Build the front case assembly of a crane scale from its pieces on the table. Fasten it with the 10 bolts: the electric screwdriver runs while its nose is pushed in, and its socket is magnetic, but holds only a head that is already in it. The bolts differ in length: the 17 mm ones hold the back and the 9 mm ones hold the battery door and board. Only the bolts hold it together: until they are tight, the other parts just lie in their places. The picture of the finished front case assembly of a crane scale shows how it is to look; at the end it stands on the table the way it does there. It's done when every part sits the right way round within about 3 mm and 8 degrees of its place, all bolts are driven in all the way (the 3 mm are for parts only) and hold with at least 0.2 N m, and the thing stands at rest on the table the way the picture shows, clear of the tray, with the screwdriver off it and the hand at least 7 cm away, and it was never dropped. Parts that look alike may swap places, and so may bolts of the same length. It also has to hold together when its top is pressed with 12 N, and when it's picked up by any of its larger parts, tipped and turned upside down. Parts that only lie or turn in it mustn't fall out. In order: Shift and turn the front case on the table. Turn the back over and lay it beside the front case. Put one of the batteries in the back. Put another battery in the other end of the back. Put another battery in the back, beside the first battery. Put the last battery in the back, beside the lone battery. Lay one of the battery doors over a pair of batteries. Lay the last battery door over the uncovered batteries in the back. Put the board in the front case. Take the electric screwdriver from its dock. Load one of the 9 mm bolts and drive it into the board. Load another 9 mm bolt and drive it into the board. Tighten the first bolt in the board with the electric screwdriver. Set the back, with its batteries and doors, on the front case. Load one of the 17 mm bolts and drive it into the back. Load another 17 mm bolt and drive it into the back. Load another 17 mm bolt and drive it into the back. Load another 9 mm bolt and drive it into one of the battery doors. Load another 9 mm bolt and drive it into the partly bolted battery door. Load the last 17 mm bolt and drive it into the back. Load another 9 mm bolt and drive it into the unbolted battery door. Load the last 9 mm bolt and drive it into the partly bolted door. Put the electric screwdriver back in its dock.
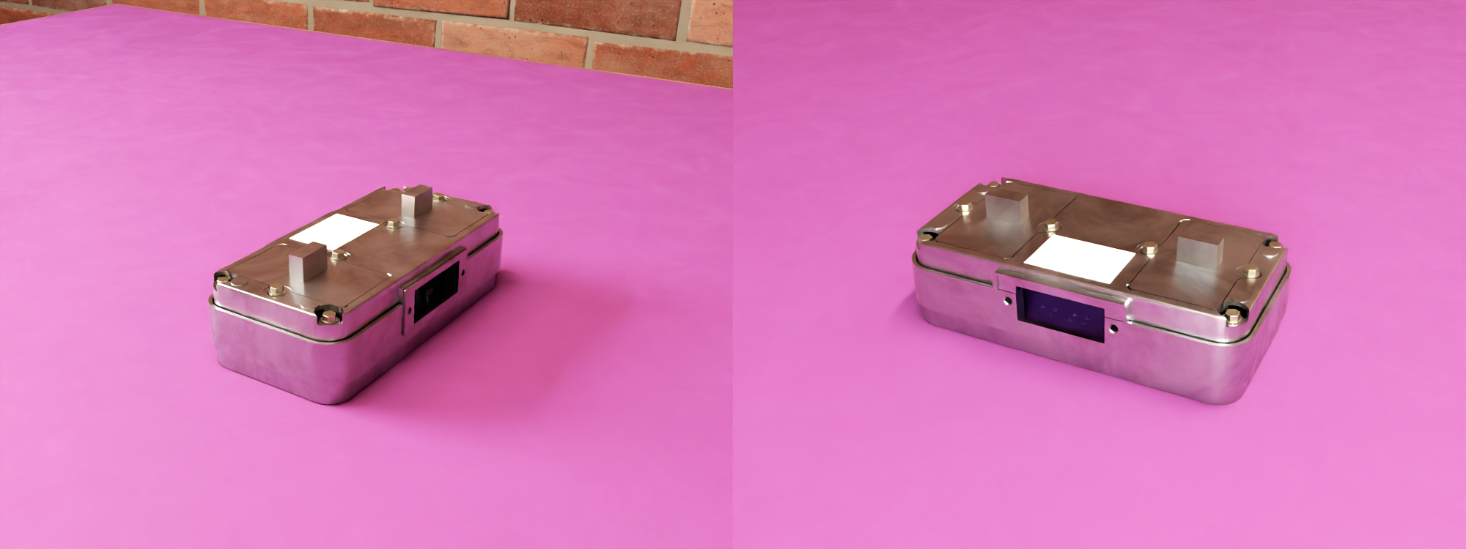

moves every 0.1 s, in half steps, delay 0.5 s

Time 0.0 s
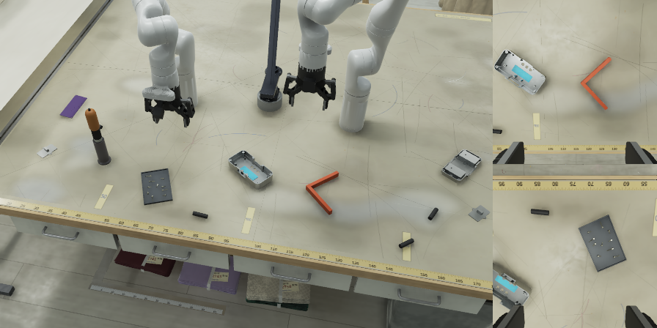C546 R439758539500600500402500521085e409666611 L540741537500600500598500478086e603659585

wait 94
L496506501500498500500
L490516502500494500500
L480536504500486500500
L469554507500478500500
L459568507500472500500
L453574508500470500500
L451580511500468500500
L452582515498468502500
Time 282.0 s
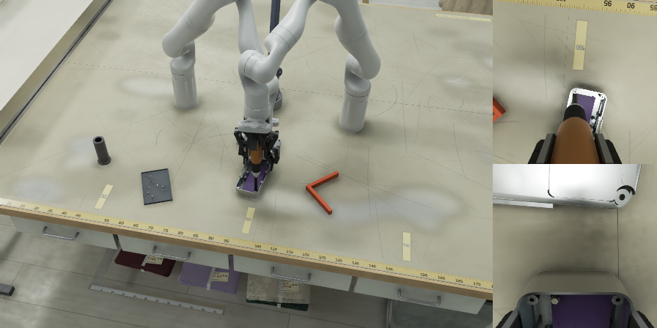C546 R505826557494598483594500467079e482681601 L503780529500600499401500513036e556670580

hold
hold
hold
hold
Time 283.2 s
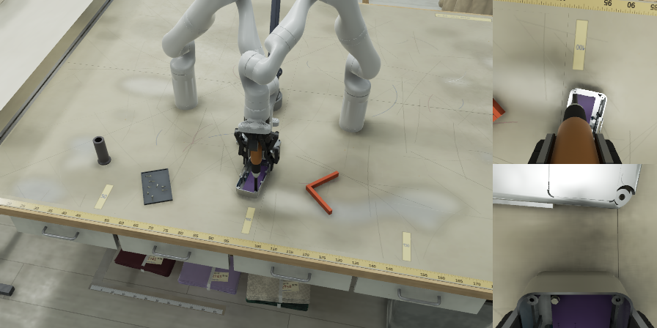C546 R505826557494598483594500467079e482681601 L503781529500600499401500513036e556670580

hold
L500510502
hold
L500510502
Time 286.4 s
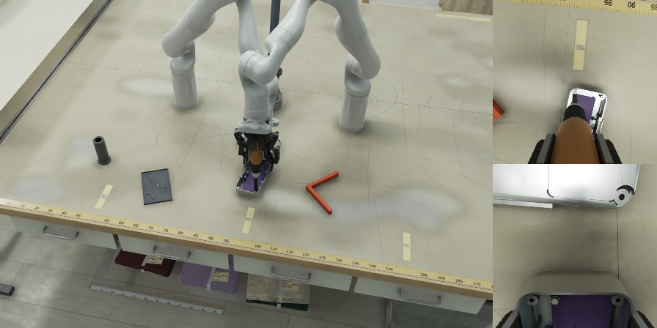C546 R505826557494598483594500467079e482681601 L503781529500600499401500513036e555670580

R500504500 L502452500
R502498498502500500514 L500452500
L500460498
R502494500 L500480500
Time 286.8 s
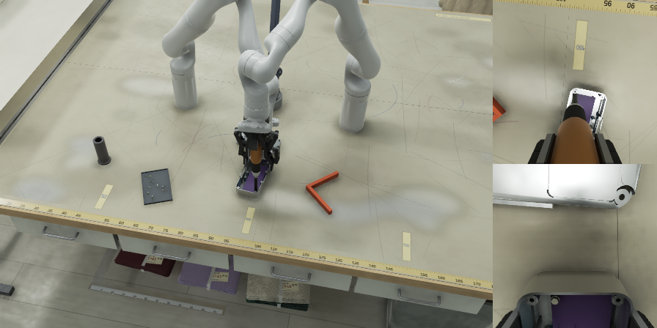C546 R505826557494598483594500467079e482681601 L503778530500600500401500513036e556669580

R502488508
R505476513
R507462523
R508454525 L500498500
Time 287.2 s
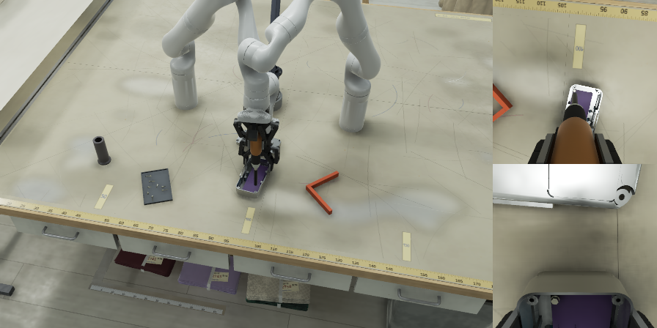C546 R505826557494598484594500467080e482681601 L503770529500600500401500513036e558668582

R507462521
R505478513
hold
hold
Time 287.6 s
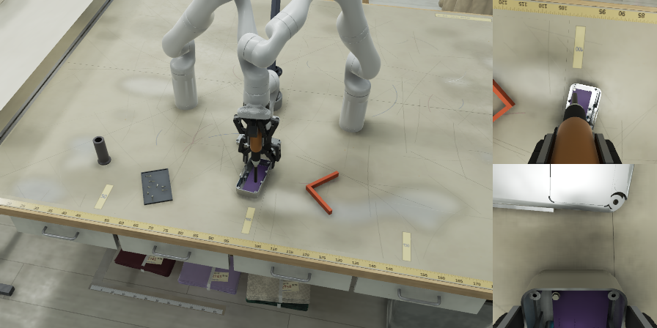C546 R506823559494599484594500467085e480677605 L503767529500600500401500513036e558668582

hold
hold
R500500500
hold
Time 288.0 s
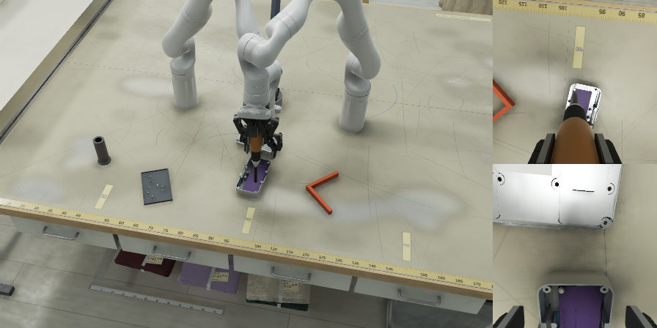C546 R507816563494599484594500467085e478674609 L503767529500600500401500513036e558668582

R498500500 L502498502500498500500
R487498499502500500500 L511498504500492500500
R472494494506500499460 L526496509500480500500
R450490488511500495500 L547496518500464500500
R431486486517500492500 L562496530500452500500
R414482480521500491500 L561498536500446500500
R410478475525500491500 L547500537500446500500
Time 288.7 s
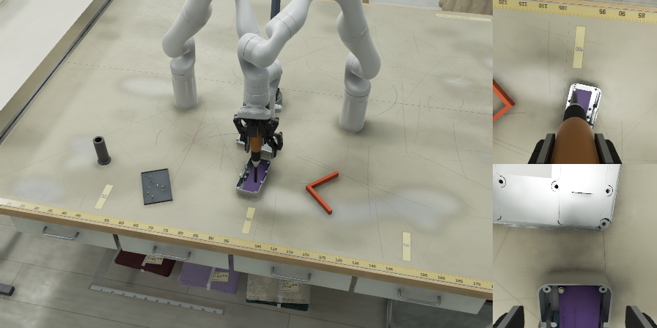C546 R507816563494599484594500467085e478674609 L503767530500600500401500513036e558668582

R424482461528500490500 L527502537502450498500
R447486446530500489500 L509502539502454498500
R484494436530500489500 L492502541500456500500
R517498429528500490500 L480504541500458500500
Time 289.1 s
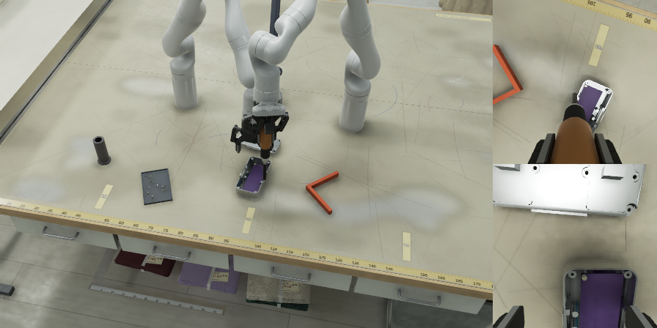C546 R497814561497600491594500467085e468672604 L512767534500600500401500488036e564663588

R543504433525500492500 L471502543500460500500
R551506436521500493500 L464502541500462500500
R555510443519500494500 L462502541500462500500
R549514450517500494540 L460504542502464500500
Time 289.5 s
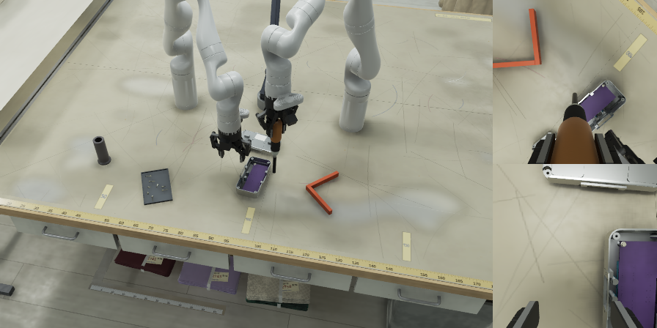C546 R482810553503599510595500467054e450674592 L519768542500600500412500452036e569660595

R538528475511500495500 L460508543502464500500
R522540499506500499500 L464512541502462500500
R511540512 L474520530500472500500
R505530511 L487528515500486500500
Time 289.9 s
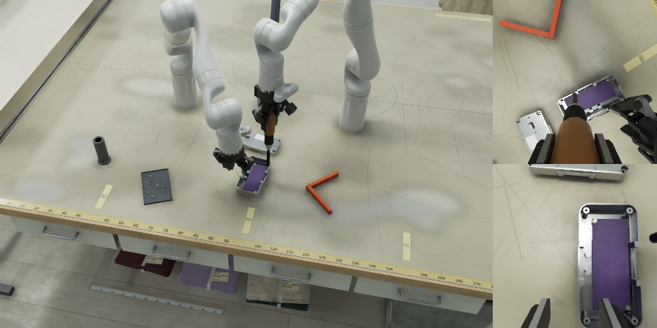C546 R489809538510596527595500467045e450690575 L513769551500600499431499428036e567659600

R502516508 L497530507500494500500
L499524504
R502500500 L498510502
L500502502
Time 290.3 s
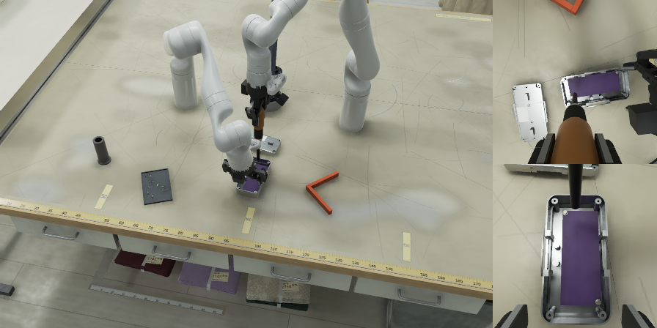C546 R496814533512593535594500467085e454703565 L505771560500600500454500411036e563661602

hold
hold
L500498500
hold
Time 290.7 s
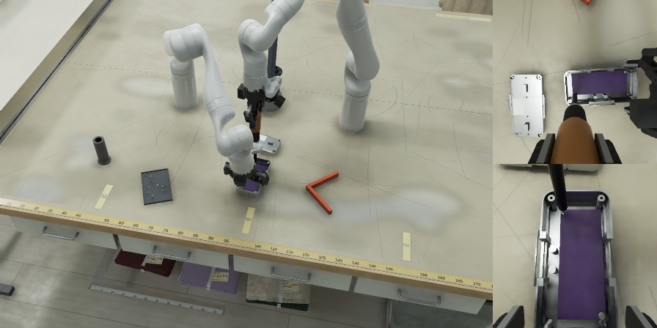C546 R497818534512593535594500467085e455704565 L503777562500600500460500408036e559662602

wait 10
R500502502
R501510504
R501520506
R503526505
R505524503500502498500
R503520503
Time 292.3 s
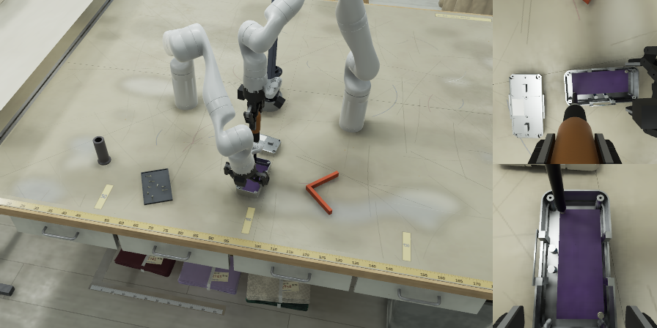C546 R497819534512593535594500467085e455704565 L503778562500600500460500408036e560662603

R500516502500500500500
R500510502
R500502500
R500500500500500500485
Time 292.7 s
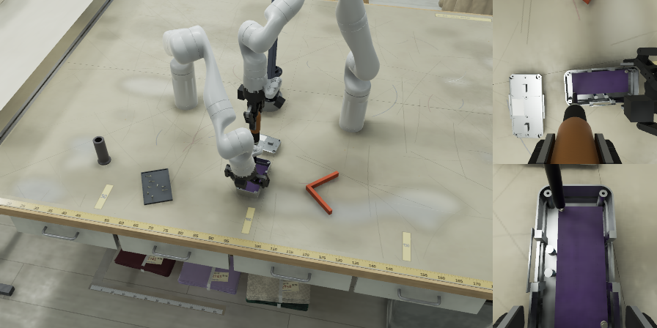C546 R497823535512593535594500467085e455706564 L503778562500600500460500408036e560662603

hold
hold
hold
hold
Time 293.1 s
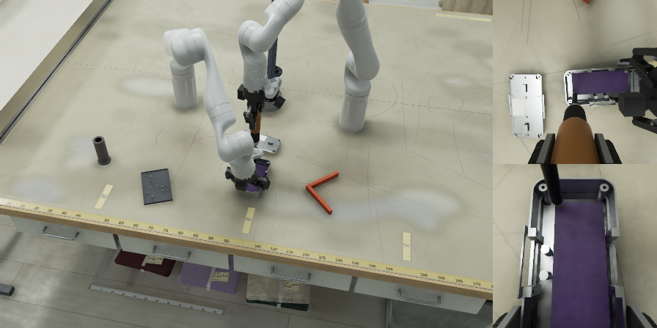C546 R498826536512593535594500467085e455707563 L503778562500600500460500408036e560662603

R500504502
R498508502
R499512504
R497516505
R497518507
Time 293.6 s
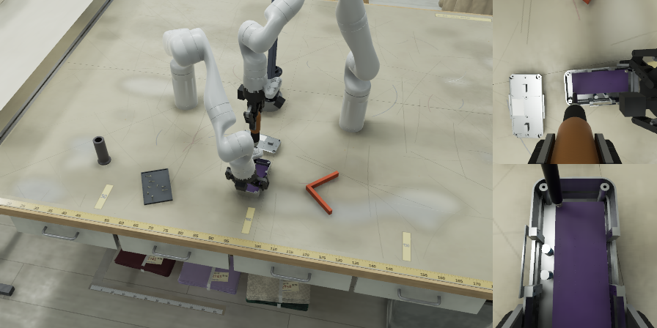C546 R498825536512593535594500467079e455707563 L503778562500600500460500408036e560662603

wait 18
L502502500
L502506500
L502508500
L500506498
L500506500
L500504500
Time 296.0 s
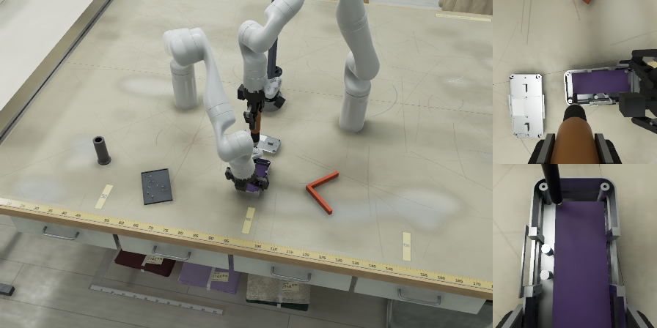C546 R498826536513593535594500467079e455707563 L503778562500600500460500408036e560662603

L500506500
hold
hold
hold
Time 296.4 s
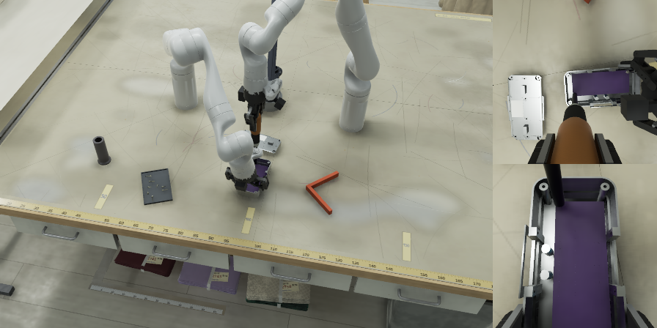C546 R498826536513593535594500467079e455707563 L503779562500600500460500408036e559662602

hold
hold
hold
hold
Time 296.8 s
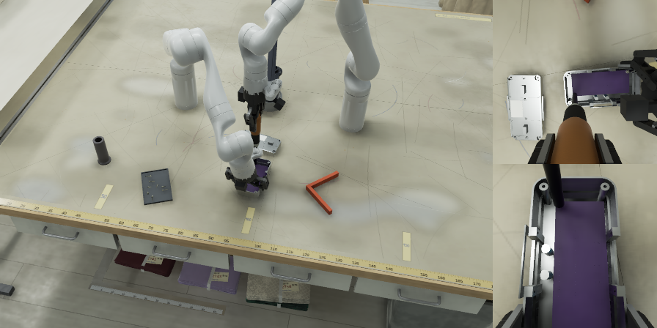C546 R498826536513593535594500467079e455707564 L503780562500600500460500408036e559662602

hold
hold
hold
hold
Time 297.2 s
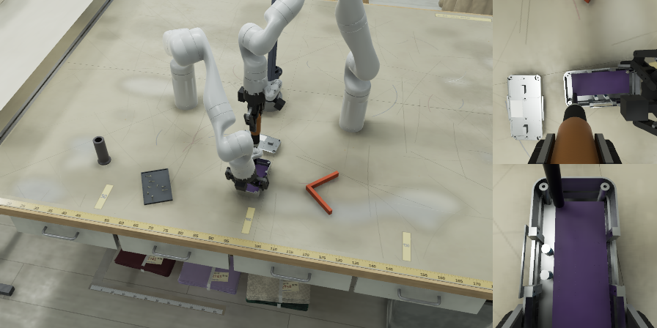C546 R498826536513593535594500467079e455707564 L503780562500600500460500408036e559662602

hold
L500504502
L501504504
L503502503
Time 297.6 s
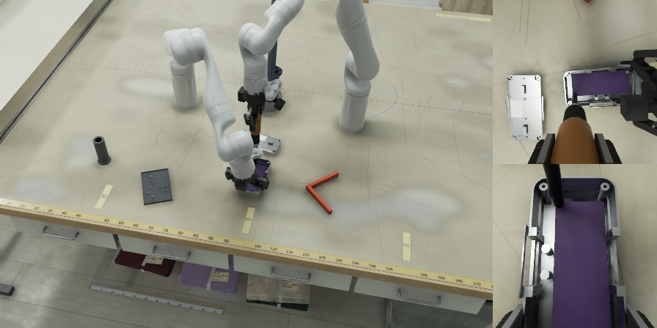C546 R498826536513593535594500467079e455707564 L503780562500600500460500408036e559662602

L503502503
hold
L502504502
hold
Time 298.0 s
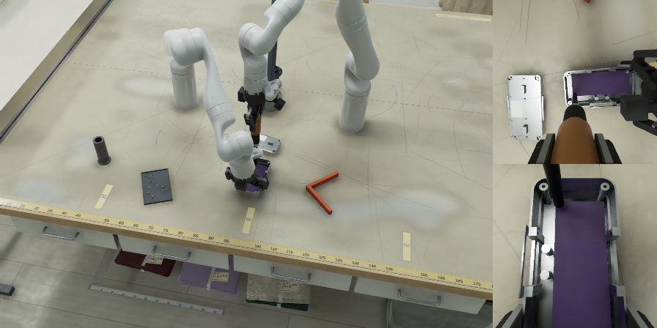C546 R498826536513593535594500467079e455707564 L503779562500600500460500408036e559662602

L500506500
hold
hold
hold
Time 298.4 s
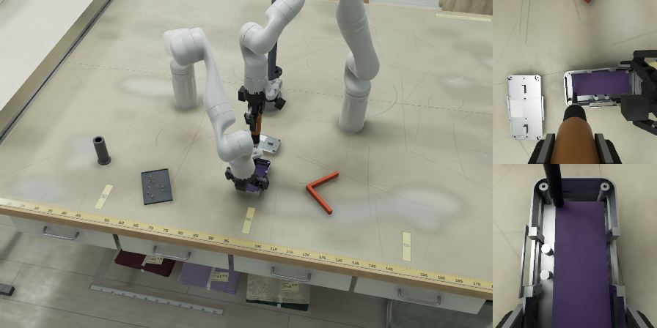C546 R498826536513593535594500467079e455707564 L503779562500600499460499408036e560662603

hold
hold
hold
hold
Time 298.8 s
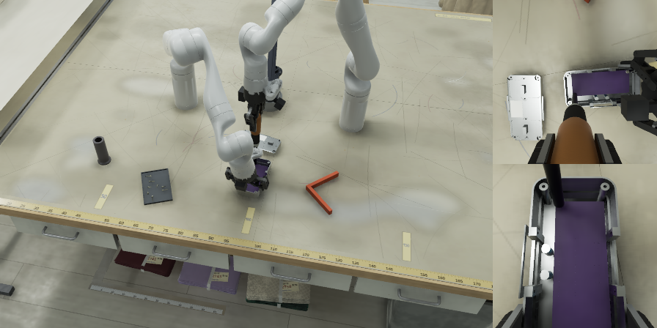C546 R498826536513593535594500467079e455707564 L503780562500600499460500408036e559662602

hold
hold
hold
hold
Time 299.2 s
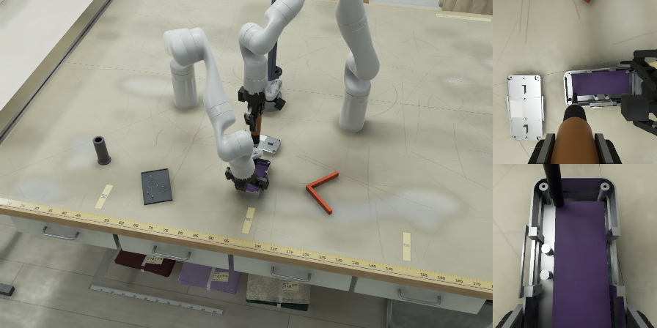C546 R498826536513593535594500467079e455707564 L503780562500600499460499408036e559662602

hold
L502504502
hold
L502502502
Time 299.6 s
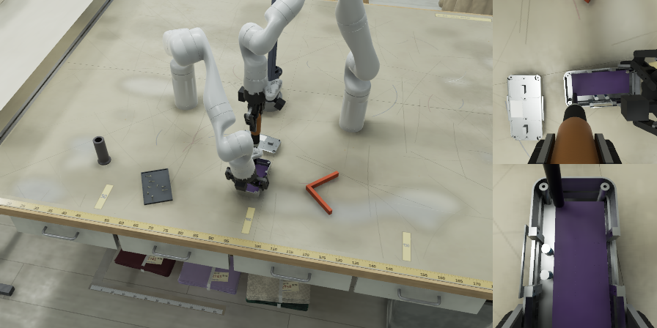C546 R498826536513593535594500467079e455707564 L503780562500600499460499408036e559662602

hold
hold
L501504504
L500504502
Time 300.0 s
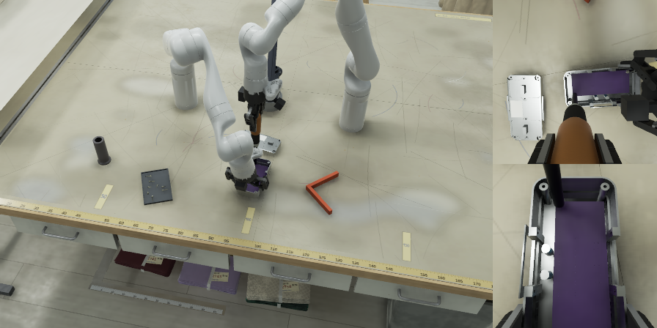C546 R498826536513593535594500467079e455707564 L503780562500600499460499408036e560662602

hold
L500502498
hold
L500500500
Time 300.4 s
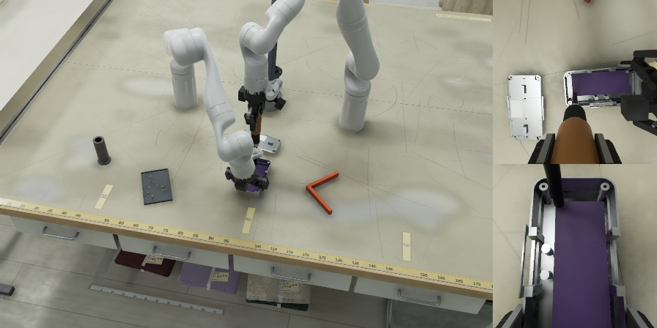C546 R498826536513593535594500467079e455707564 L503779562500600499460499408036e560662602

hold
hold
hold
hold
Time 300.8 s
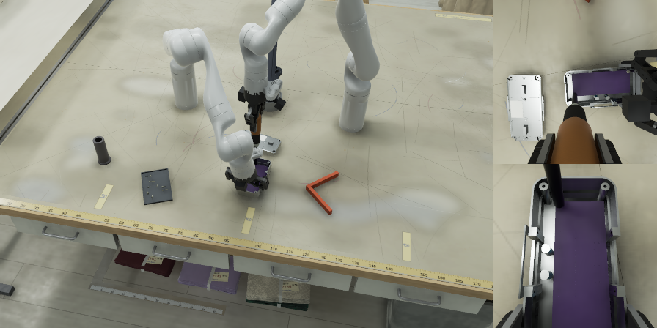C546 R498826536513593535594499467079e455707564 L503780562500600499460499408036e559662602

hold
hold
hold
hold
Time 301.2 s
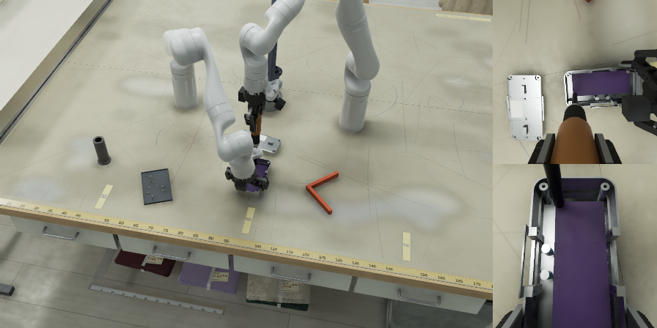C546 R498826536513593535594499467079e455707564 L503780562500600499460500408036e559662602

hold
L500502500
L500504500
L502506502
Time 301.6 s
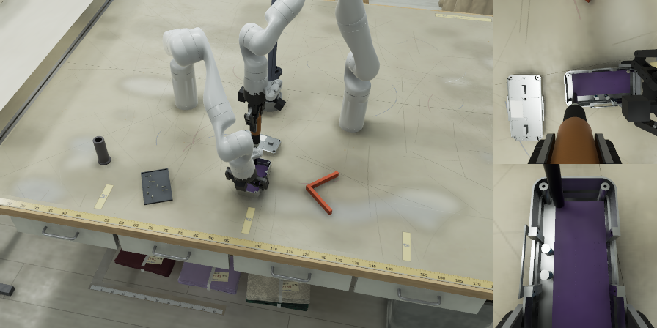C546 R498826536513593535594500467079e455707564 L503780562500600499460500408036e559662602

L502508502
L502510502
hold
L502510502
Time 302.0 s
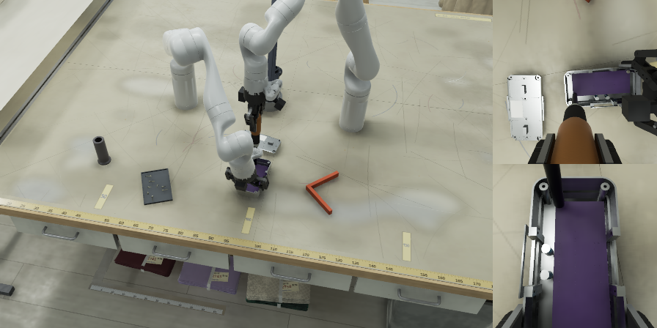C546 R498826536513593535594499467079e455707564 L503780562500600500460500408036e559662602

hold
hold
hold
hold
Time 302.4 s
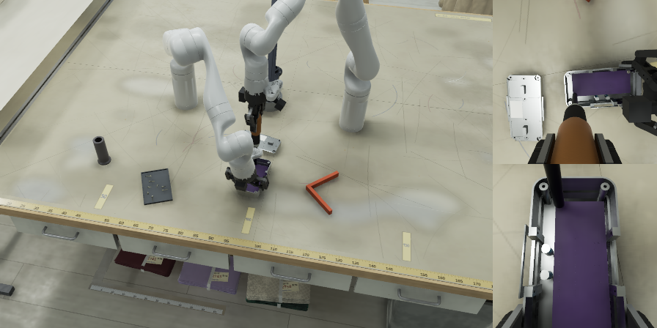C546 R498826536513593535594499467079e455707564 L503780562500600499460499408036e559662602

L502508500
hold
hold
L502510502
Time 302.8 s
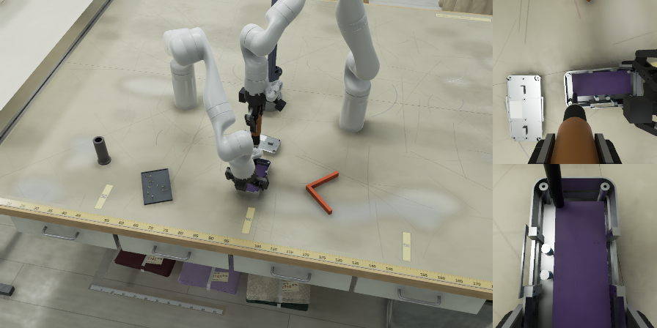C546 R498826536513593535594499467079e455707564 L503781562500600499460499408036e559662602

hold
hold
hold
L502510500
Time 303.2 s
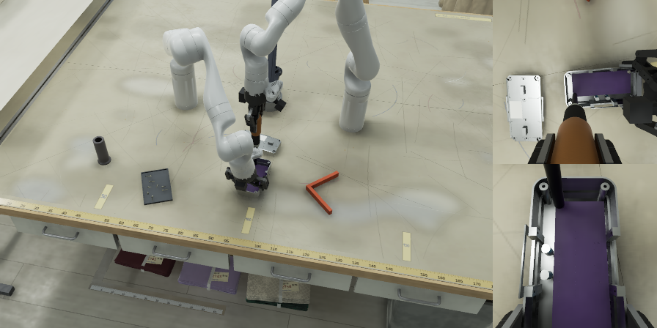C546 R498826536513593535594499467079e455707564 L503781562500600499460499408036e559662602

hold
hold
hold
hold
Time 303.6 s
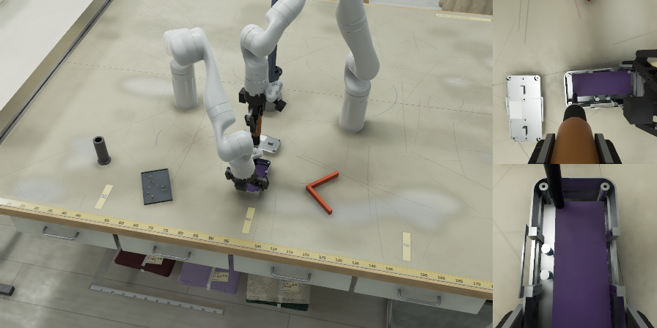C546 R498826536513593535594499467079e455707564 L503781562500600499460499408036e559662602

hold
hold
hold
hold
